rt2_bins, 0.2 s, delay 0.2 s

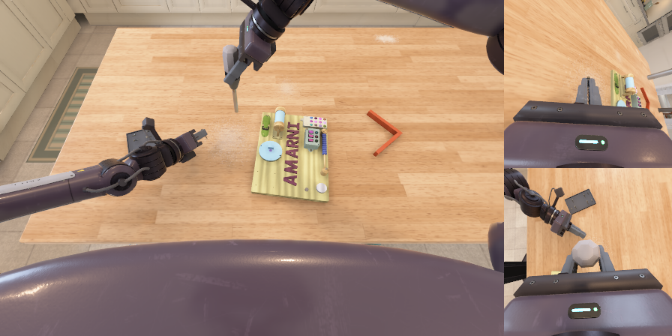R 566 51 272, 0 58 -81, 100 0 0, 34. L 540 156 66, 76 -43 -48, -5 -78 63, 2. Base. Head 0 62. Camera 120 2 637, 47 0 -89, 0 -100 0

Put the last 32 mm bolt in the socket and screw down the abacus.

0 128 128 128 128 128 128 255 130 105 131 154 82 113 255 128 128 128 128 128
